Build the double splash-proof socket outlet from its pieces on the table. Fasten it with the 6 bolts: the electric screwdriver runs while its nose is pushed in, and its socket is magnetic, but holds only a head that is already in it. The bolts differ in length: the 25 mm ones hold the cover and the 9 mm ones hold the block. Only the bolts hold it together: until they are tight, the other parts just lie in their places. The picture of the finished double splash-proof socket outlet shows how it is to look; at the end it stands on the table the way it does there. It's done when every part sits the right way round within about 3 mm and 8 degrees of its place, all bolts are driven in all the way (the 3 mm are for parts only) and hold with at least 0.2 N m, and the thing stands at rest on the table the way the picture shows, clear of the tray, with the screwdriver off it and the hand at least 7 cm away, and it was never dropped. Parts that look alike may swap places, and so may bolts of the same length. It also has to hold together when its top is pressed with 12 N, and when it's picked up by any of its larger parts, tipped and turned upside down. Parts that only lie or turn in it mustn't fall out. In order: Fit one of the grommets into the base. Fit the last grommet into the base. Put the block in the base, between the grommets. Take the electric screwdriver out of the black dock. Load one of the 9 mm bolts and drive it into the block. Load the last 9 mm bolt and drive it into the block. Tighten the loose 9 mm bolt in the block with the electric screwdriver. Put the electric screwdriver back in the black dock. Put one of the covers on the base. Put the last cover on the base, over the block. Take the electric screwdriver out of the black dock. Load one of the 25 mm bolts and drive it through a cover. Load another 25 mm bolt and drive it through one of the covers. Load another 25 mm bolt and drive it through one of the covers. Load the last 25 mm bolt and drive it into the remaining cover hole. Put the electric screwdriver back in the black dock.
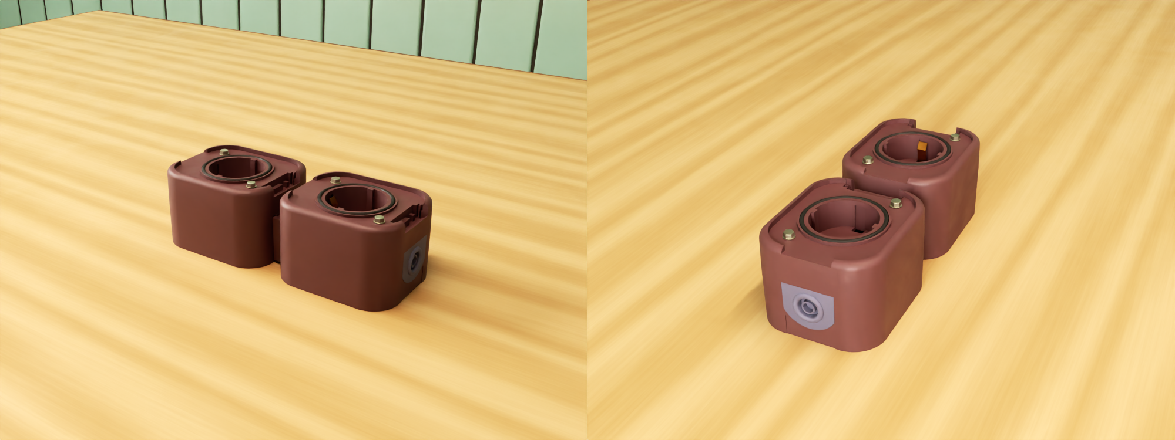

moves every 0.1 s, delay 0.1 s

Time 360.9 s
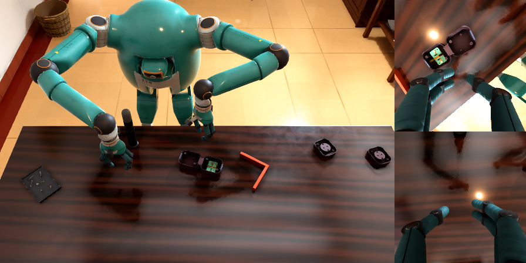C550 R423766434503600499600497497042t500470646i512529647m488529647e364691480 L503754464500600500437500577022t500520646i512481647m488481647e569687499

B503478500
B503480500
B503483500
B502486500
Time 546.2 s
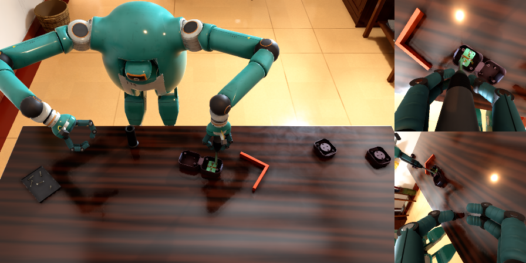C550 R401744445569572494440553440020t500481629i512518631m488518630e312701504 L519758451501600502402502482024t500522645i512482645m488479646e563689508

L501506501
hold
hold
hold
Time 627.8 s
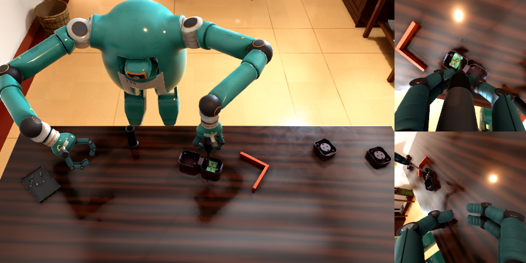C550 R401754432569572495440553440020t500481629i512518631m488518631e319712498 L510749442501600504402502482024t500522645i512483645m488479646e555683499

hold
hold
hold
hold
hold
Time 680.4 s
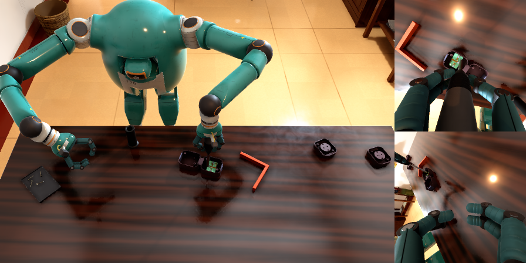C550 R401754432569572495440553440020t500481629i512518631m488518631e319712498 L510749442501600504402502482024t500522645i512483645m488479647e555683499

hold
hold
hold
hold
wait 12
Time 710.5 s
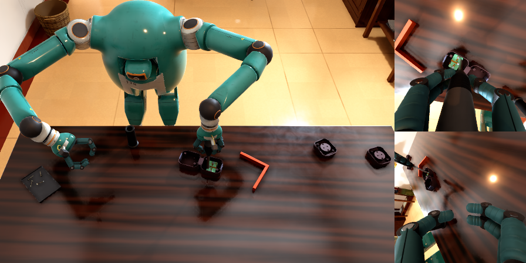C550 R401754432569572495440553440020t500481629i512518631m488518631e319712497 L511753443501600504402502482024t500522645i512483645m488479647e555684499

hold
hold
hold
hold
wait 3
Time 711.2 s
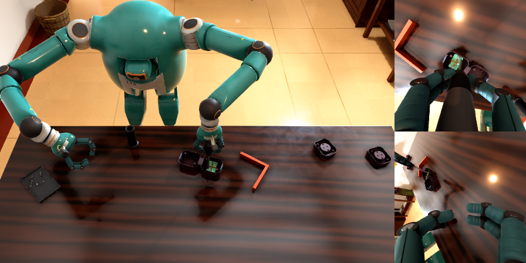C550 R401754432569572495440553440020t500481629i512518631m488518631e319712497 L511753443501600504402502482024t500522645i512483645m488479647e555684499

hold
hold
hold
hold
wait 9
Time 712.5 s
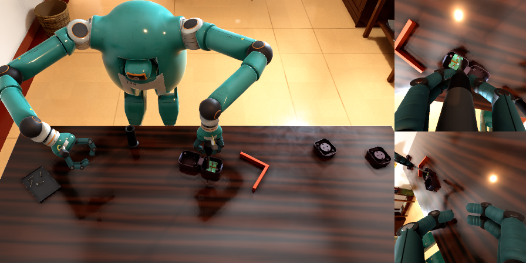C550 R401754432569572495440553440020t500481629i512518631m488518631e319712497 L511753443501600504402502482024t500522645i512483645m488479647e555684499

hold
hold
hold
hold
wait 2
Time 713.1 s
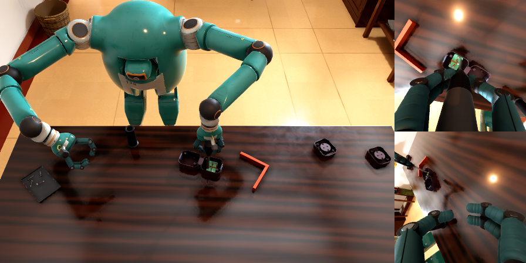C550 R401754432569572495440553440020t500481629i512518631m488518631e319712497 L511753443501600504402502482024t500522645i512483645m488479647e555684499

hold
hold
hold
hold
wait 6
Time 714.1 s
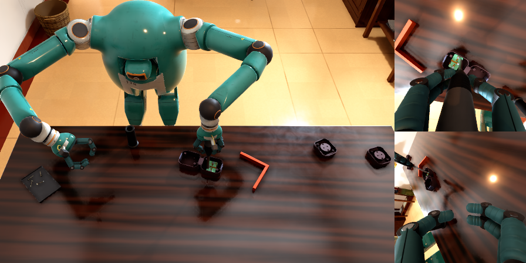C550 R401754432569572495440553440020t500481629i512518631m488518631e319712497 L511753443501600504402502482024t500522645i512483645m488479647e555684499

hold
hold
hold
hold
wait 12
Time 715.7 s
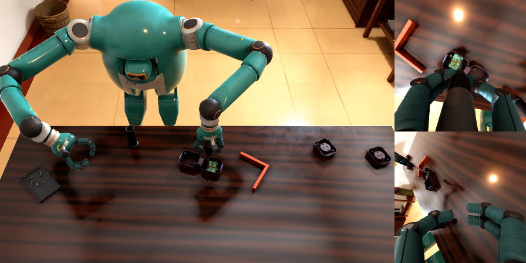C550 R401754432569572495440553440020t500481629i512518631m488518631e319712497 L511753443501600504402502482024t500522645i512483645m488479647e555684499

hold
hold
hold
hold
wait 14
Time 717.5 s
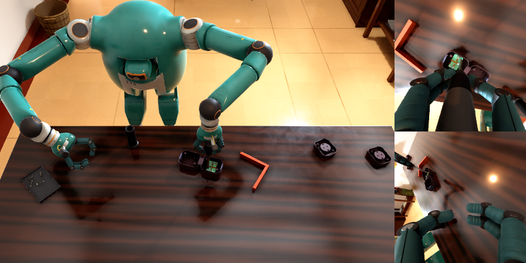C550 R401754432569572495440553440020t500481629i512518631m488518631e319712497 L511753443501600504402502482024t500522645i512483645m488479647e555684499

hold
hold
hold
hold
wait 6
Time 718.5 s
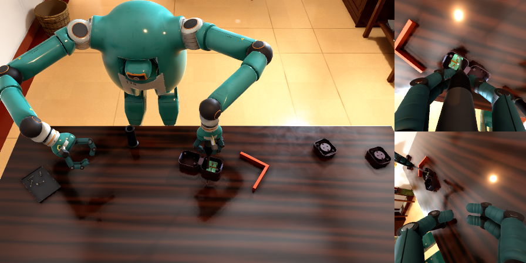C550 R401754432569572495440553440020t500481629i512518631m488518631e319712497 L511753443501600504402502482024t500522645i512483645m488479647e555684499

hold
hold
hold
hold
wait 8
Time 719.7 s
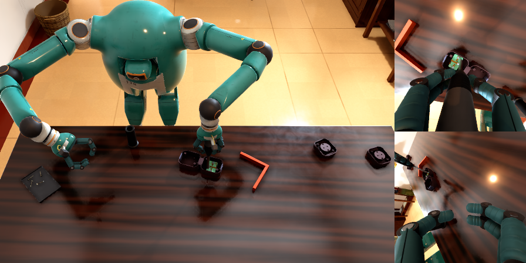C550 R401754432569572495440553440020t500481629i512518631m488518631e319712497 L511753443501600504402502482024t500522645i512483645m488479647e555684499

hold
hold
hold
hold
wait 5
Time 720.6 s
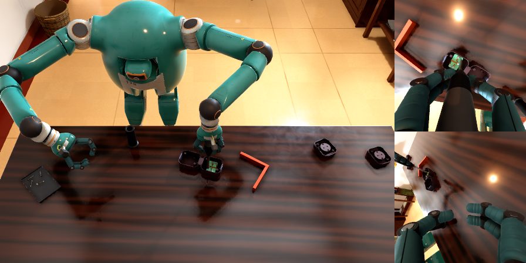C550 R401754432569572495440553440020t500481629i512518631m488518631e319712497 L511753443501600504402502482024t500522645i512483645m488479647e555684499

hold
hold
hold
hold
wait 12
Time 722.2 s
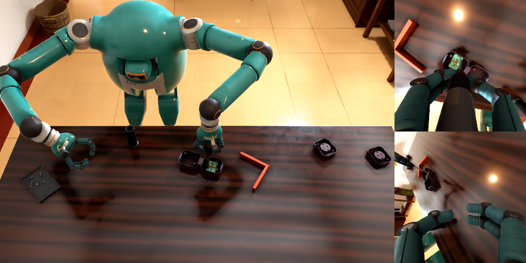C550 R401754432569572495440553440020t500481629i512518631m488518631e319712497 L511753443501600504402502482024t500522645i512483645m488479647e555684499

hold
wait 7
Lm500516494
hold
hold
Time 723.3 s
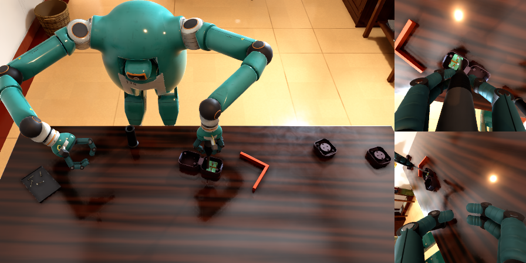C550 R401754432569572495440553440020t500481629i512518631m488518631e319712497 L511753443501600504402502482024t500522645i512483645m488479646e555684499

hold
hold
hold
hold
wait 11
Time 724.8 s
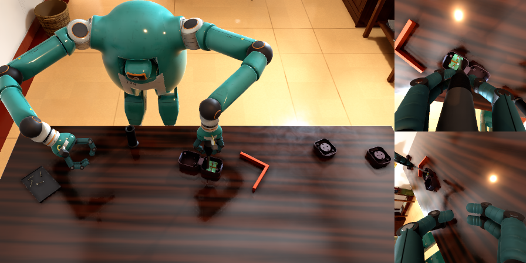C550 R401754432569572495440553440020t500481629i512518631m488518631e319712497 L511753443501600504402502482024t500522645i512483645m488479646e555684499

hold
hold
hold
hold
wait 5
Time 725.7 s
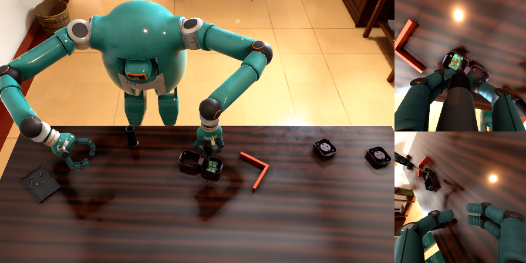C550 R401754432569572495440553440020t500481629i512518631m488518631e319712497 L511753443501600504402502482024t500522645i512483645m488479646e555684499

hold
hold
hold
hold
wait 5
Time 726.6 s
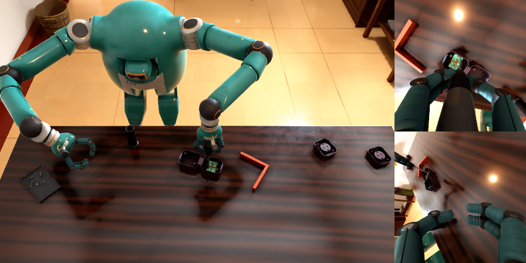C550 R401754432569572495440553440020t500481629i512518631m488518631e319712497 L511753443501600504402502482024t500522645i512483645m488479646e555684499

hold
hold
hold
hold
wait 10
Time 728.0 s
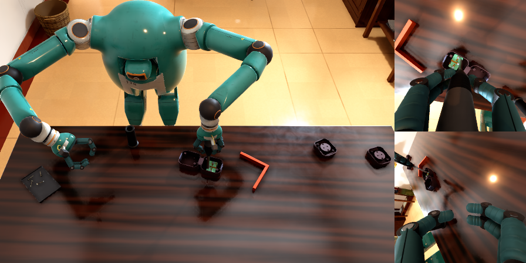C550 R401754432569572495440553440020t500481629i512518631m488518631e319712497 L511753443501600504402502482024t500522645i512483645m488479646e555684499

hold
hold
Lt500482493
hold
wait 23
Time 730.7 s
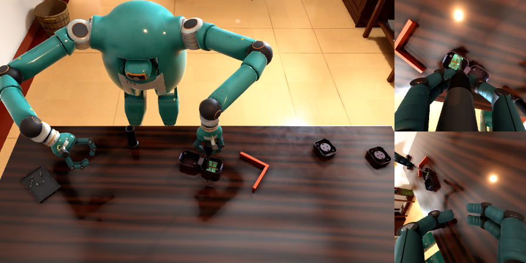C550 R401754432569572495440553440020t500481629i512518631m488518631e319712497 L511753443501600504402502482024t500522645i512483645m488479646e555684499

hold
hold
hold
hold
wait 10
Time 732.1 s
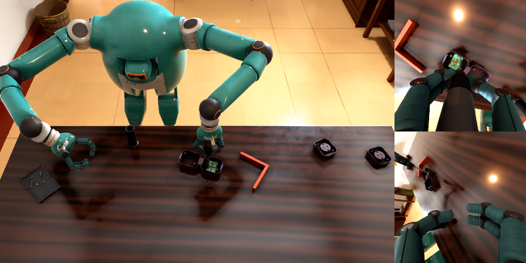C550 R401754432569572495440553440020t500481629i512518631m488518631e319712497 L511753443501600504402502482024t500522645i512483645m488479646e555684499

hold
hold
hold
hold
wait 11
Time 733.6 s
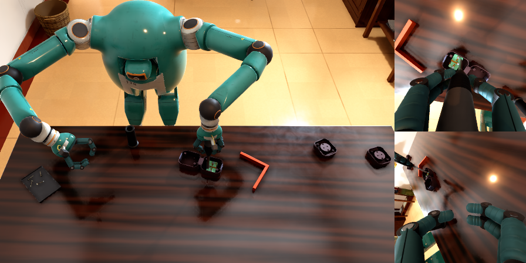C550 R401754432569572495440553440020t500481629i512518631m488518631e319712497 L511753443501600504402502482024t500522645i512483645m488479646e555684499

hold
hold
hold
hold
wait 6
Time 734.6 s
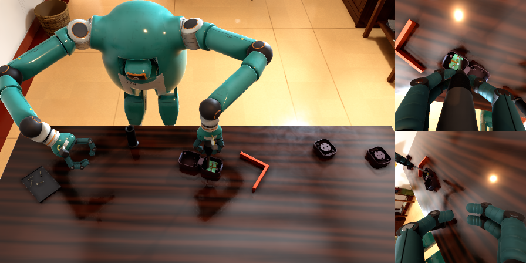C550 R401754432569572495440553440020t500481629i512518631m488518631e319712497 L511753443501600504402502482024t500522645i512483645m488479646e555684499

hold
Lm500515495
hold
hold
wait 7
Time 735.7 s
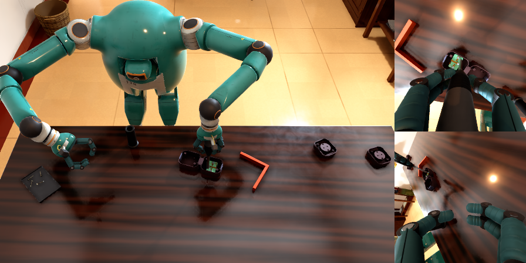C550 R401754432569572495440553440020t500481629i512518631m488518631e319712497 L511753443501600504402502482024t500522645i512483645m488479646e555684499

hold
hold
hold
hold
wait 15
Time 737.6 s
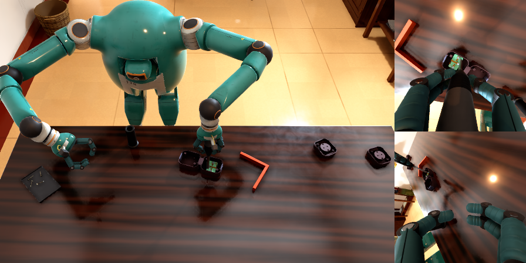C550 R401754432569572495440553440020t500481629i512518631m488518631e319712497 L511753443501600504402502482024t500522645i512483645m488479646e555684499

hold
hold
hold
hold
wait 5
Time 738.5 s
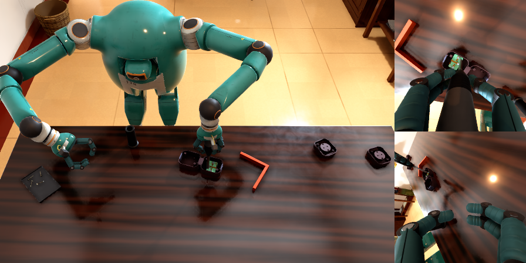C550 R401754432569572495440553440020t500481629i512518631m488518631e319712497 L511753443501600504402502482024t500522645i512483645m488479646e555684499

hold
hold
hold
hold
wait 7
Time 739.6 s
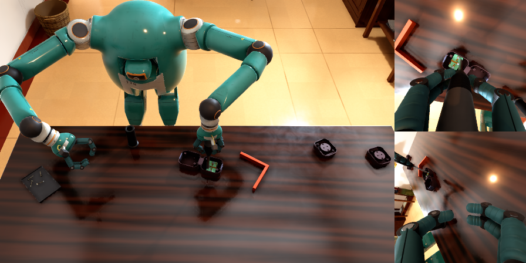C550 R401754432569572495440553440020t500481629i512518631m488518631e319712497 L511753443501600504402502482024t500522645i512483645m488479646e555684499

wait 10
Li500512495
hold
L500499499501500500500
L501499497502500501500
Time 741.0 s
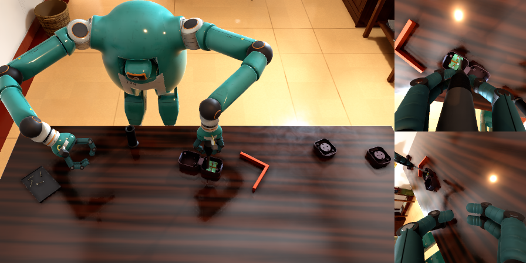C550 R401754432569572495440553440020t500481629i512518631m488518631e319712497 L511753443501600504402502482024t500522645i512483645m488479646e555684499

L502499497502500501500
L501499498
L500499500501500500500
hold
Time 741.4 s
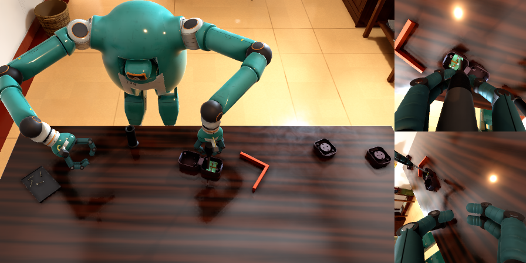C550 R401754432569572495440553440020t500481629i512518631m488518631e319712497 L511753441500600506402502482024t500522645i512483645m488479646e554685498

hold
L500499500
hold
hold
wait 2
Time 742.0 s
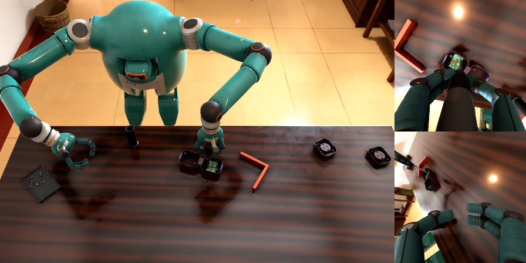C550 R401754432569572495440553440020t500481629i512518631m488518631e319712497 L511753442500600507402502482024t500522645i512483645m488479646e554685498

hold
hold
hold
hold
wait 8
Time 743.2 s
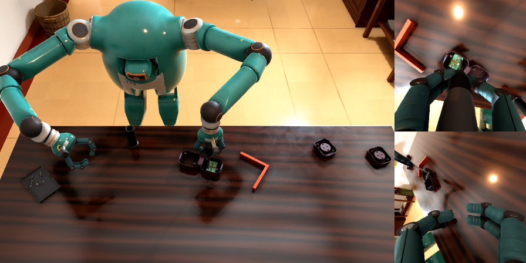C550 R401754432569572495440553440020t500481629i512518631m488518631e319712497 L511753442500600507402502482024t500522645i512483645m488479646e554685498

hold
hold
hold
hold
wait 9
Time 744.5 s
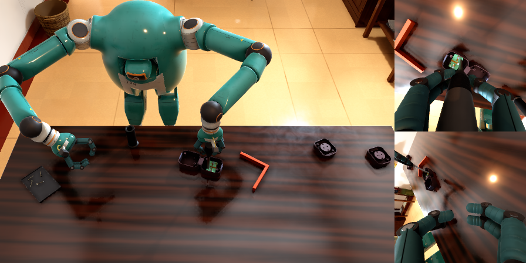C550 R401754432569572495440553440020t500481629i512518631m488518631e319712497 L511753442500600507402502482024t500522645i512483645m488479646e554685498

hold
hold
hold
hold
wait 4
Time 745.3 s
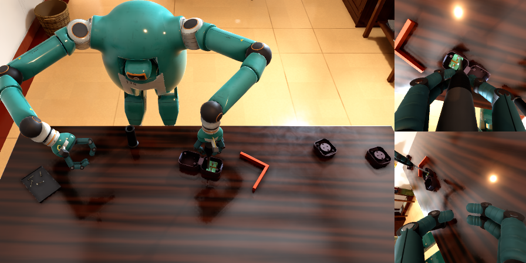C550 R401754432569572495440553440020t500481629i512518631m488518631e319712497 L511753442500600507402502482024t500522645i512483645m488479646e554685498

hold
hold
hold
hold
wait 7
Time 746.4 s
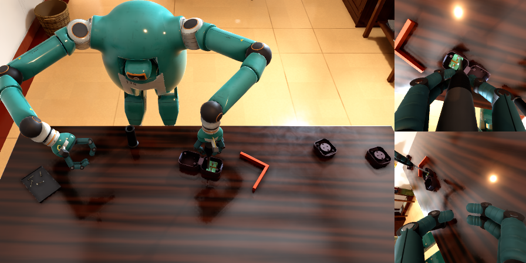C550 R401754432569572495440553440020t500481629i512518631m488518631e319712497 L511753442500600507402502482024t500522645i512483645m488479646e554685498

hold
hold
hold
hold
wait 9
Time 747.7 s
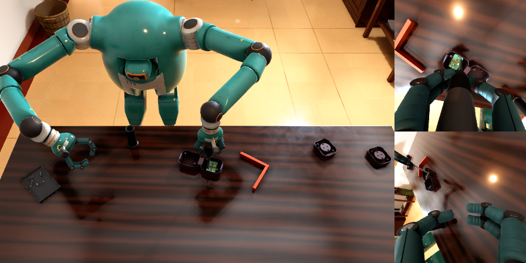C550 R401754432569572495440553440020t500481629i512518631m488518631e319712497 L511753442500600507402502482024t500522645i512483645m488479646e554685498

hold
hold
hold
hold
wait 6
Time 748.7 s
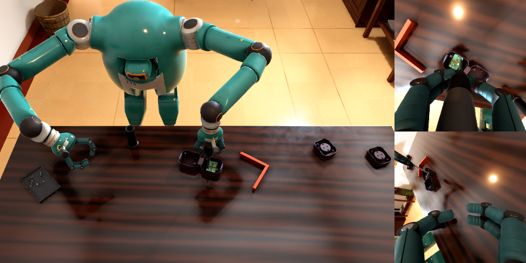C550 R401754432569572495440553440020t500481629i512518631m488518631e319712497 L511753442500600507402502482024t500522645i512483645m488479646e554685498

hold
hold
hold
hold
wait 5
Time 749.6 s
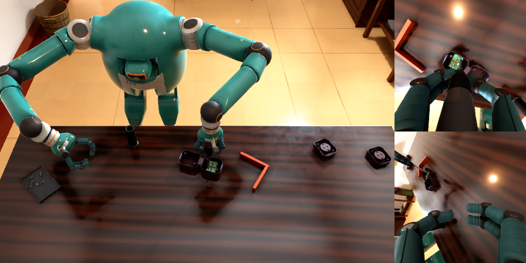C550 R401754432569572495440553440020t500481629i512518631m488518631e319712497 L511753442500600507402502482024t500522645i512483645m488479646e554685498

hold
hold
hold
hold
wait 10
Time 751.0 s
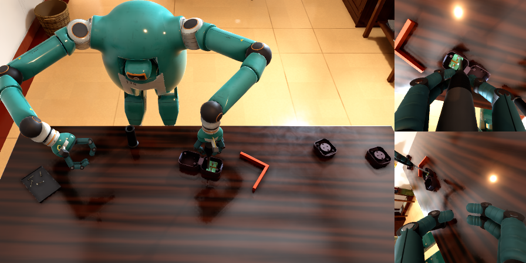C550 R401754432569572495440553440020t500481629i512518631m488518631e319712497 L511753442500600507402502482024t500522645i512483645m488479646e554685498

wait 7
Li500512496
hold
hold
hold
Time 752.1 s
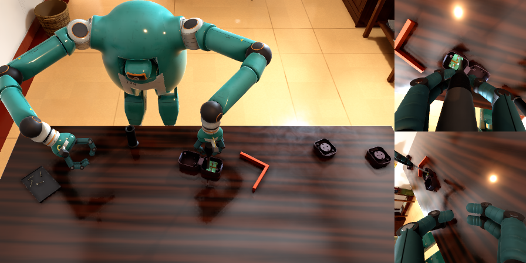C550 R401754432569572495440553440020t500481629i512518631m488518631e319712497 L511753442500600507402502482024t500522645i512483645m488479647e554685498

Lm500516494
hold
hold
hold
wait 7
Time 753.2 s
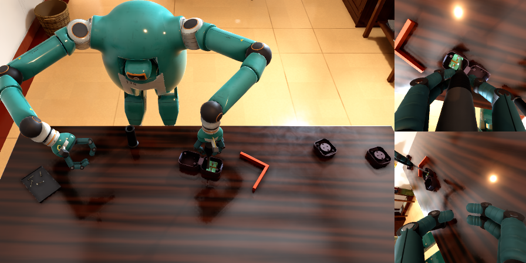C550 R401754432569572495440553440020t500481629i512518631m488518631e319712497 L511753442500600507402502482024t500522645i512483645m488479646e554685498

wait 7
Li500512495
hold
hold
hold
hold
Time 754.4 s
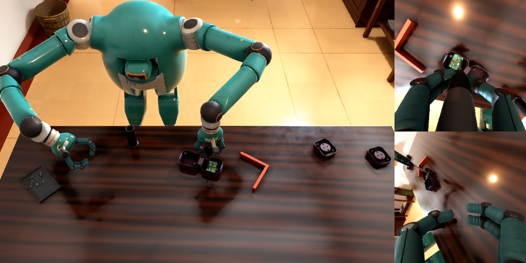C550 R401754432569572495440553440020t500481629i512518631m488518631e319712497 L511753442500600507402502482024t500522645i512483645m488479646e554685498

hold
hold
hold
hold
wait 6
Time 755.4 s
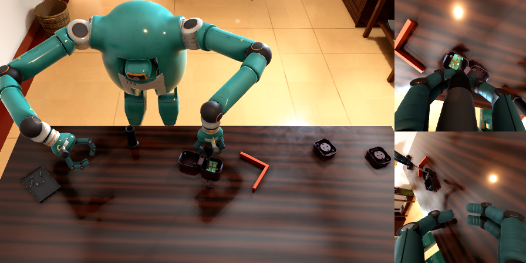C550 R401754432569572495440553440020t500481629i512518631m488518631e319712497 L511753442500600507402502482024t500522645i512483645m488479646e554685498

hold
hold
hold
hold
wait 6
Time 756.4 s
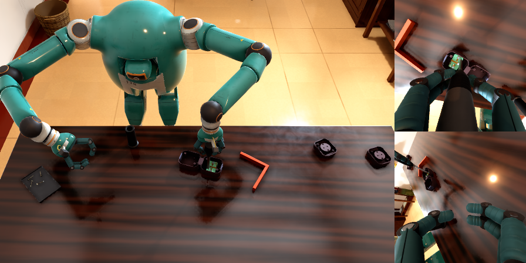C550 R401754432569572495440553440020t500481629i512518631m488518631e319712497 L511753442500600507402502482024t500522645i512483645m488479646e554685498

hold
hold
hold
hold
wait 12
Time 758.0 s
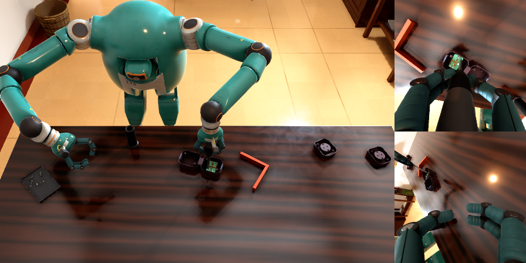C550 R401754432569572495440553440020t500481629i512518631m488518631e319712497 L511753442500600507402502482024t500522645i512483645m488479646e554685498

hold
hold
hold
hold
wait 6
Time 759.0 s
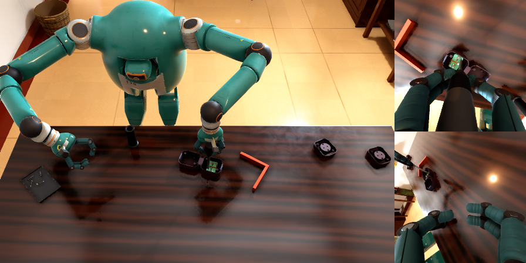C550 R401754432569572495440553440020t500481629i512518631m488518631e319712497 L511753442500600507402502482024t500522645i512483645m488479646e554685498

hold
hold
hold
hold
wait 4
